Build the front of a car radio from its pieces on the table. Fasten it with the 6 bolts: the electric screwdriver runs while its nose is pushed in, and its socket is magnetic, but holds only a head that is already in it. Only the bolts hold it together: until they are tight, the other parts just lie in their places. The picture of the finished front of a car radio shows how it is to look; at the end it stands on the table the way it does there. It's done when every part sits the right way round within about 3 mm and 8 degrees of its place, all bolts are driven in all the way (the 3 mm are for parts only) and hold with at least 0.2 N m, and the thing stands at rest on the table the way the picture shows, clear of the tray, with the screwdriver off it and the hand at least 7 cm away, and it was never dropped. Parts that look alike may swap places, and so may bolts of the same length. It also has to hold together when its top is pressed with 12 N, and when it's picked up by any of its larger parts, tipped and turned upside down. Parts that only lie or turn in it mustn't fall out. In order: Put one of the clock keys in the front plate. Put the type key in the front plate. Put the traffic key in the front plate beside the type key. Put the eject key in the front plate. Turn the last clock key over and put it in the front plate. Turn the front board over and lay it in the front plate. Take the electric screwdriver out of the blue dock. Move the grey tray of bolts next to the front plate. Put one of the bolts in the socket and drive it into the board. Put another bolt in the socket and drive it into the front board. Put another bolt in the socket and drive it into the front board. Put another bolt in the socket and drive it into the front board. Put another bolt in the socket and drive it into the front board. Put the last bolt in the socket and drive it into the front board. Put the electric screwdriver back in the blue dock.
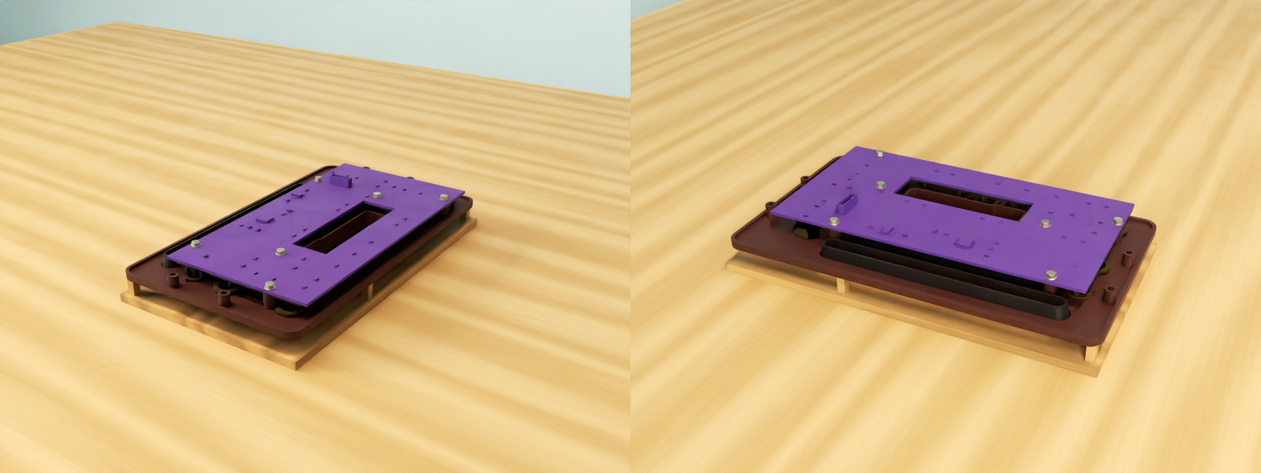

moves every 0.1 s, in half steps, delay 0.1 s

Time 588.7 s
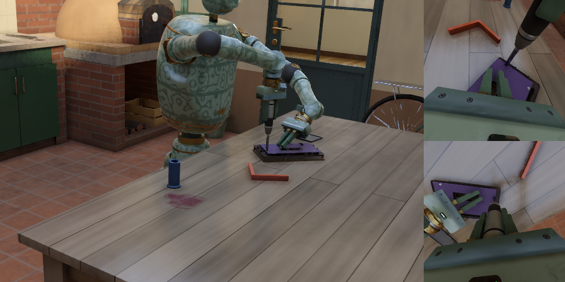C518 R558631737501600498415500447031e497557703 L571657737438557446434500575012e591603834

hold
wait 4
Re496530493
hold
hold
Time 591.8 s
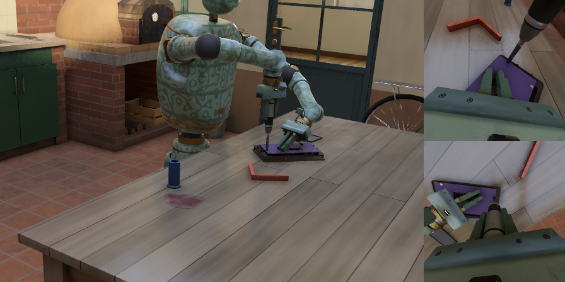C518 R558629737500600499415500447031e496558702 L572660737438557445434500575012e589605834

R498476502
R498468500 L498500502
R500464500 L501492506
R500472500 L506480509
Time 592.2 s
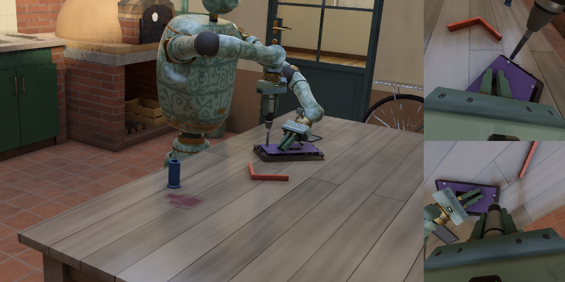C518 R558623737501600499415500447031e495555703 L572660738438557446434500575012e590604834

R500482500 L513466514
R500490500 L520456518
L526452527499502496500
L531454538496506493500
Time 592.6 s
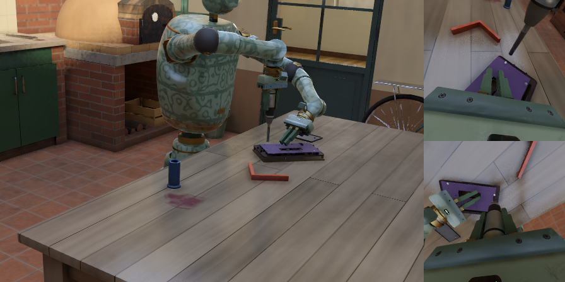C518 R558620737500600499415500447031e495554703 L575653740439557445433500575012e594601838

L529464549494514483500
L521484559489526468500
L517498568485534458512
L516506572486540454500
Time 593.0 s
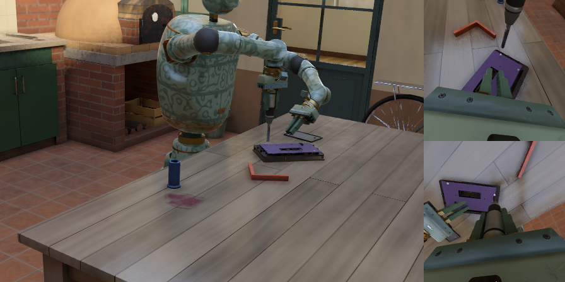C518 R558620737500600499415500447031e495554703 L581646753443565450446517583013e603592851

L516508574487544452500
L514508575488546454500
L514510575490550455500
L514510575493552457500e514456534
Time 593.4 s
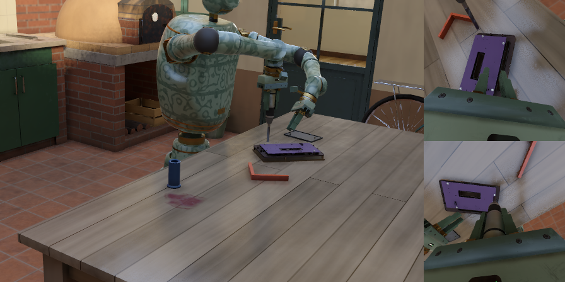C518 R558620737500600499415500447031e495554703 L584648769454579459486538591024e607584862

L514508573495552458500
L516506574497554460500
L516506574500556461500
L517508576502556463500
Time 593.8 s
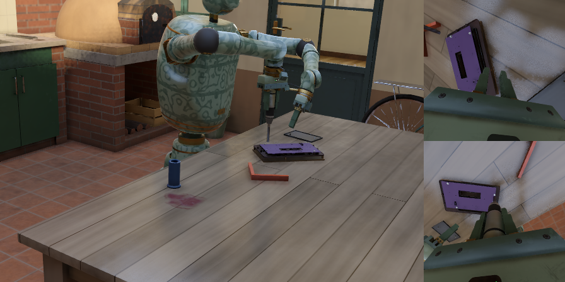C518 R558620737500600499415500447031e495554703 L587650783466589470529540587024e609577868

L517508576505558466500
L517506576505558468500
L517506578508560470500
L515504577512562471500
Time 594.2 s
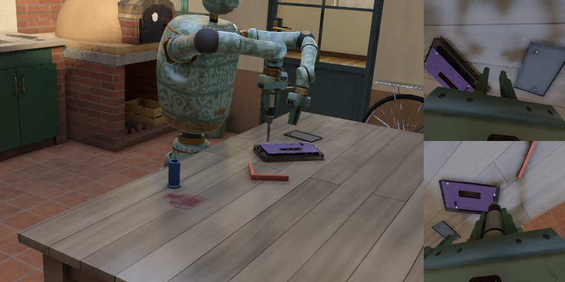C518 R558620737500600499415500447031e495554703 L591651800481597483571525566024e609569875

L513506571513558475500
L513512561514550479500
L510524547511538485500
L504536526507522492500
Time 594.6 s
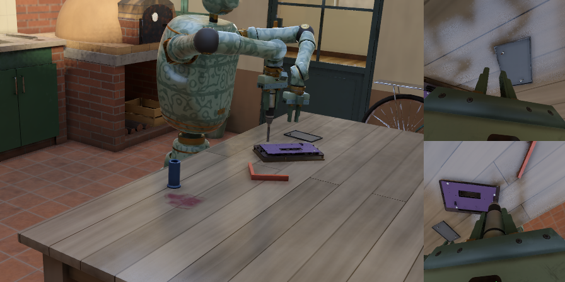C518 R558620737500600499415500447031e495554703 L594654817497600498596503527024e608562879

L501540512503510495500
L499530504
L498514500
L498506500
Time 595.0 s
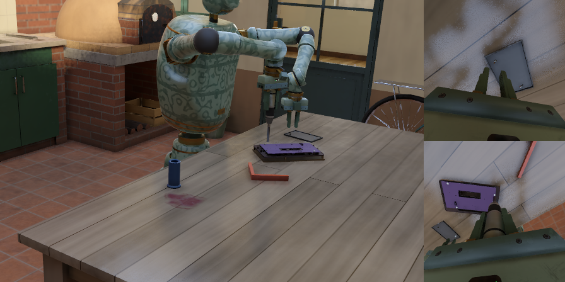C518 R558620737500600499415500447031e495554703 L594661819500600500598500520024e609565877

hold
hold
hold
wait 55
L498498502500498500487
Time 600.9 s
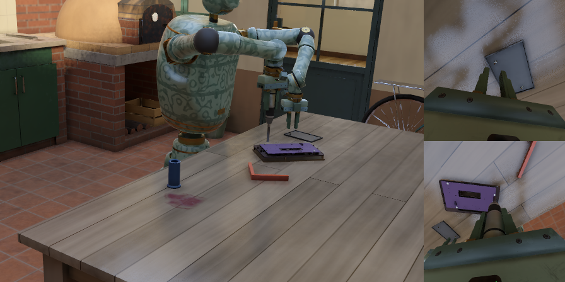C518 R558620737500600499415500447031e495554703 L594662819500600500598500520024e609565876

L498498502500486500500
L500500502500472500500
L498500502500456500500
L498500502500442500500
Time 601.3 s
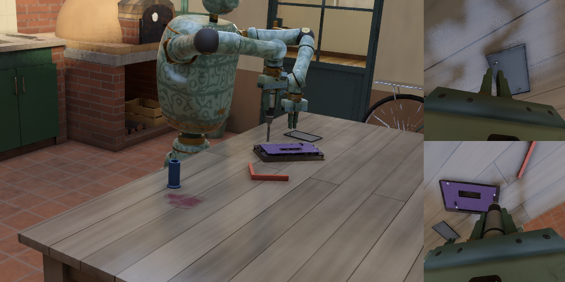C518 R558620737500600499415500447031e495554703 L594662819500600500592500540011e609567878

L497502503500434500500
L498502502500434500500e501510506
L498502502500434500500
L498500502500434500500
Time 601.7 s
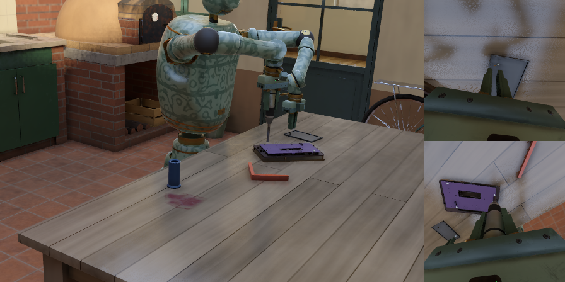C518 R558620737500600499415500447031e495554703 L594662820500600500565500576011e609569879

L498500502500434500500
L498502502500434500500
L498502502500436500500
L498500502500436500500
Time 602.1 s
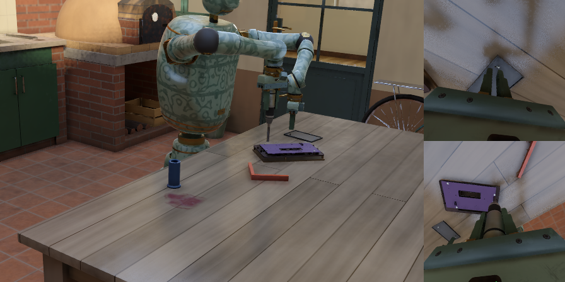C518 R558620737500600499415500447031e495555703 L594663820500600500520500598011e609572881

L498500502500434500500
L498502502498434498500
L498504502500434500500
L498502502500434500500
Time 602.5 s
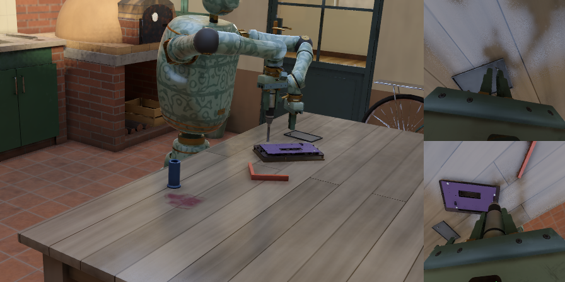C518 R558620737500600499415500447031e495555703 L594663820499600500463500593011e609577884

L500500502500434500500
L498500502500434500500
L500502502500434498500
L498502500500434500500
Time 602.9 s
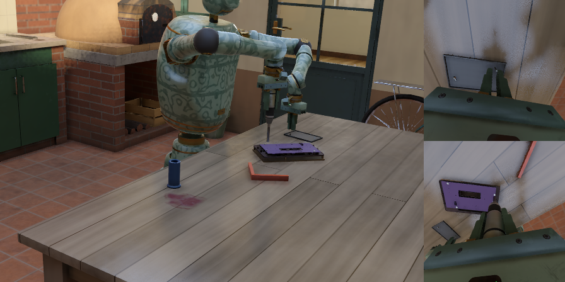C518 R558620737500600499415500447031e495555703 L594664820500600500426500568011e608580885

L498502500500434500500
L498500502500434498500
L498500502500434498500
L498502502500434500500
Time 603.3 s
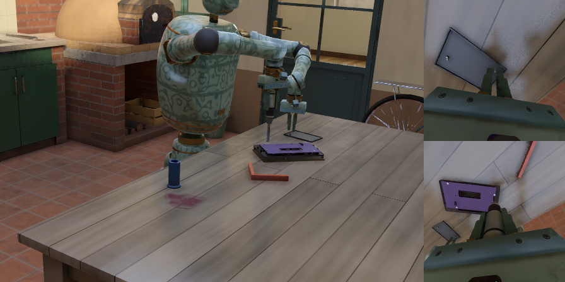C518 R558620737500600499415500447031e495555703 L594664820500600500401501516011e608585887

L500504502500434500500
L498502502500434500500
L498500502498436500500
L498500502500436500500
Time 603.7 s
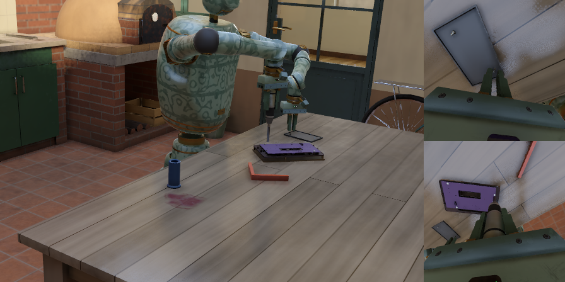C518 R558620737500600499415500447031e495555703 L594665821500600499406500466011e607589889

L498502502500434500500e495510503
L498502502500434498500
L498502502500434498500
L498502502500434500500
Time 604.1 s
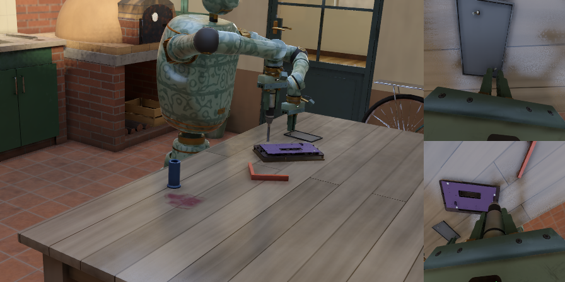C518 R558620737500600499415500447031e495554703 L594665821501600499435500424011e605592890

L500502502500434500500
L500502502500436500500
L498500502500434500500
L498500502500434500500
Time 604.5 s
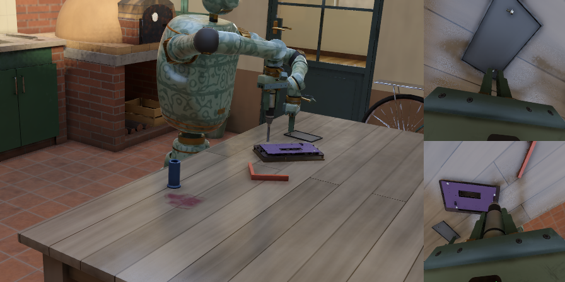C518 R558620737500600499415500447031e495554703 L595666822501600500481500402011e604596892

L498502502500434500500
L500502502500434500500
L498502502500436500500
L498502502500434500500
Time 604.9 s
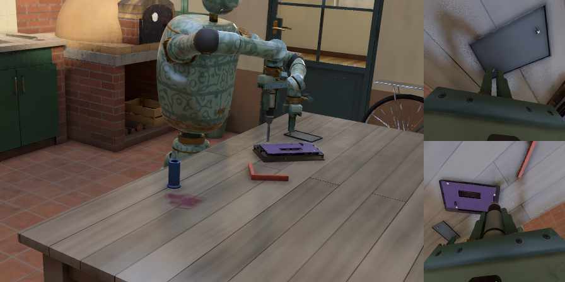C518 R558620737500600499415500447031e495554703 L594666822500600500531500405011e602600893

L498502502500434500500
L498502502500434500500
L498500500500434500500
L498500502500434500500
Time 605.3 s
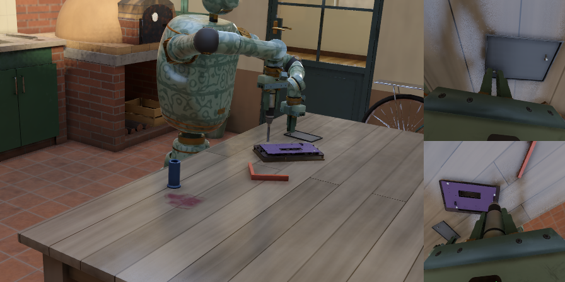C518 R558620737500600499415500447031e495554703 L594667823500600500574500432011e600604894

L498502502500434500500e495510503
L498502502502436500500
L498502502502438500500
L498504502500442500500
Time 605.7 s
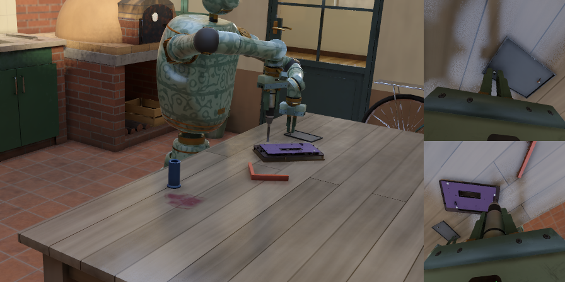C518 R558620737500600499415500447031e495554703 L594667823500600501595500470011e599606895

L500508502500460498500
L500512502500480498496
L498510500
L497510503
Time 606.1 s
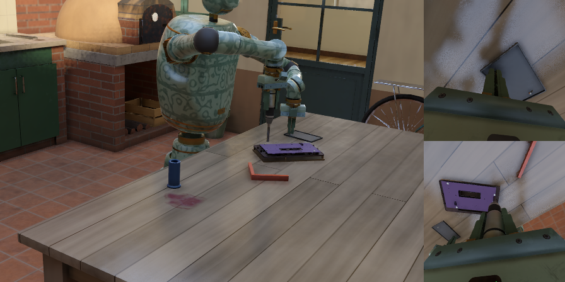C518 R558620737500600499415500447031e495554703 L594669823501600500600499496003e597609895

hold
hold
hold
hold
L504510507
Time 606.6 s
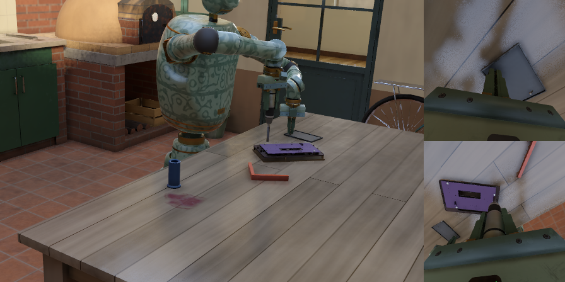C518 R558620737500600499415500447031e495554703 L594669823501600500600499496003e597609895

L508508510
L509508512
L509508514
L506508511
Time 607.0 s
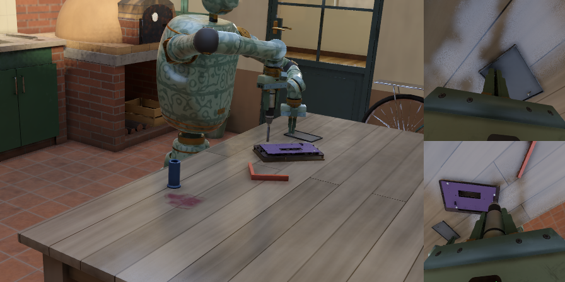C518 R558620737500600499415500447031e495554703 L595669825501600500600499496004e597608897

L504508507502500502507
hold
L502506500
hold
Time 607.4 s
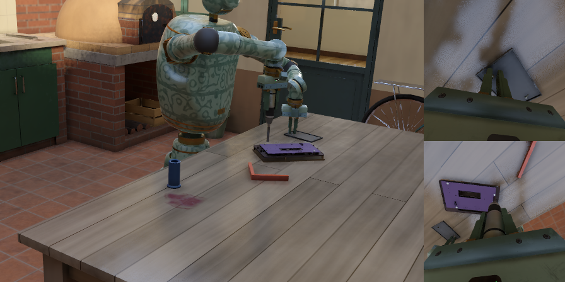C518 R558620737500600499415500447031e495554703 L596670826500600501600500496011e597609897

hold
L499498496
L498498490
L497500486
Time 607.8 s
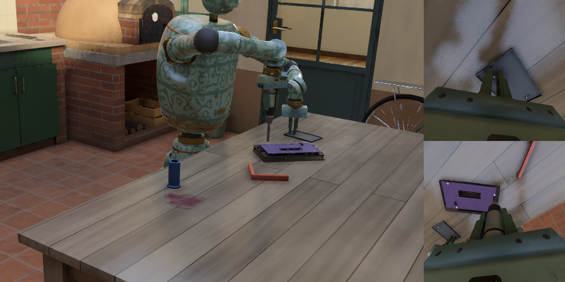C518 R558620737500600499415500447031e495554703 L596670825500600501600500496011e597609897

L499500488
L500500490
L498500490
hold
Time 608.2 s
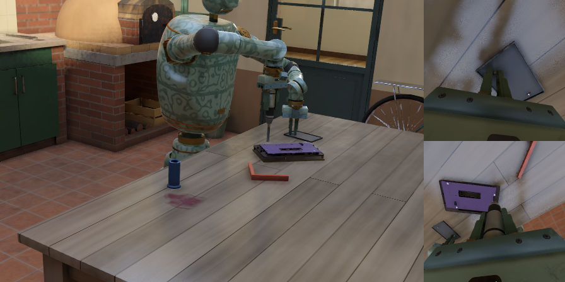C518 R558620737500600499415500447031e495554703 L596670822500600501600500496011e598610893

hold
hold
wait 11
L498498498
hold
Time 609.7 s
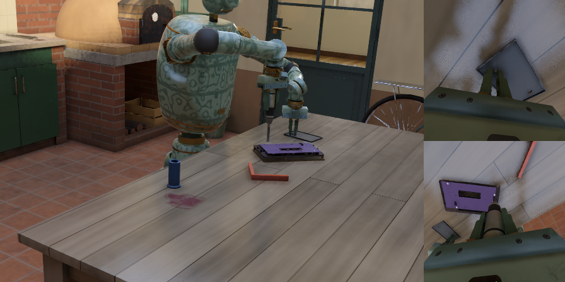C518 R558620737500600499415500447031e495554703 L596670822500600501600500496011e598610893

L499498496
L501500496
hold
L500498498
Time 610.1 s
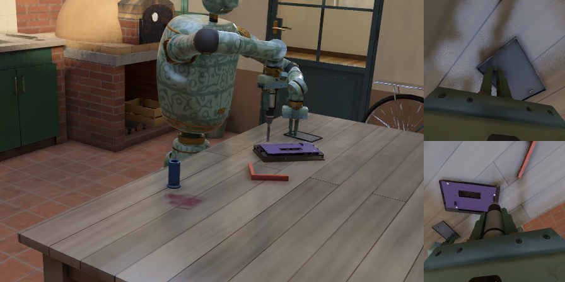C518 R558620737500600499415500447031e495554703 L596670821500600501600500496011e598610892

hold
hold
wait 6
L498500502498500498489
hold
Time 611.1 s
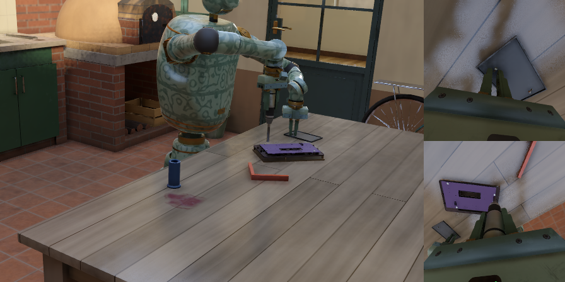C518 R558620737500600499415500447031e495554703 L596670821500600501600500496011e598610892

L500498500500500500500
L500498500
hold
hold
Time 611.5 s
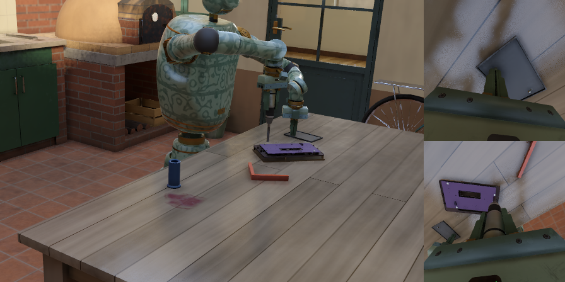C518 R558620737500600499415500447031e495554703 L596670821500600500600500496001e598610893

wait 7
R498496502
R498490502 L500496500
R502482508500502500500 L500488500
R509476521500510500500 L498474500
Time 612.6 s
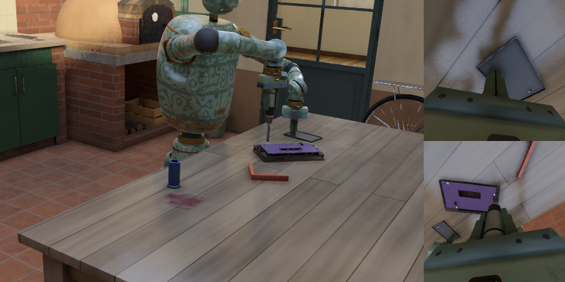C518 R558619737500600499415500447031e495554703 L596670821500600500600500496002e598610893

R517474533500518500500 L498462502498504500500
R527474549500524500500 L498456500496512501500
R534476560500530498500 L495454497493522504500
R538482570500536498500 L495460489487534505500
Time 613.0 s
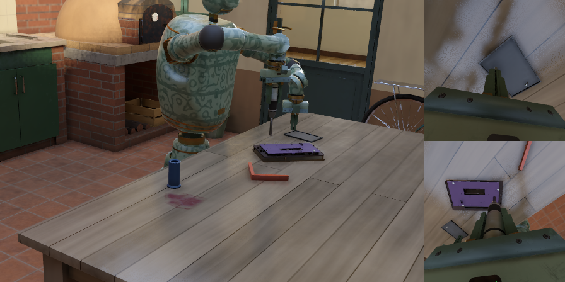C518 R563614746500600499408500461031e504551708 L596661820500600498599500489002e600605894

R541488577500540500500 L495470485482544504500
R542490579502540500500 L494480481478554503500
R542490579502540498500 L492490481476560501500
R541488577500540498500 L492494481473560498500
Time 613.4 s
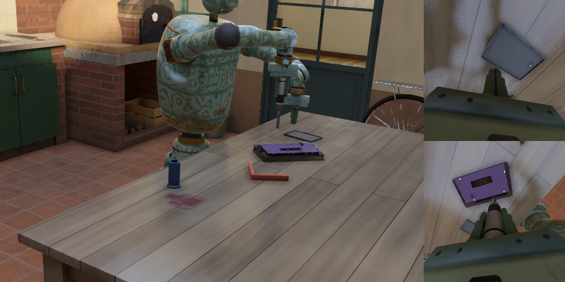C518 R571612761500600499401500487031e515551716 L595656817495599487591499459002e600603897

R539486575500538498500 L492494481471560496500
R533488567500534498500 L492494481470560494500
R528490553500528500500 L493492479467560491500
R521492538502520500500 L494492481466558487500
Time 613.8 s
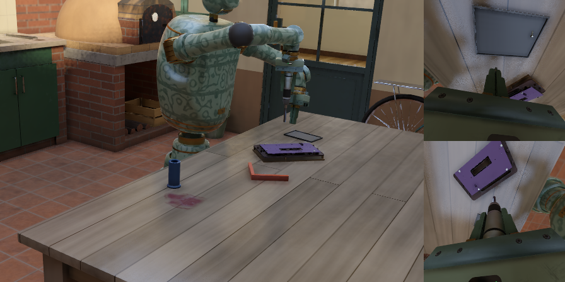C518 R580609779500600498402500519031e528551731 L594655812487594468558481421002e598603903

R514492526502512498500 L492492481466558485500
R507494513 L492492481466556483500
R504494507 L492492481465554481500
R501496504500500500500 L492494481463552479500
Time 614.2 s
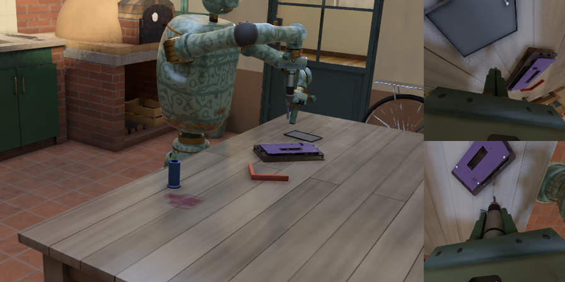C518 R583609783500600499404501526031e530551734 L593653808480586452516454412002e596604906

L492494483462552476500
L492492483462550474500
L492490481461548472500
L494492481459546470500
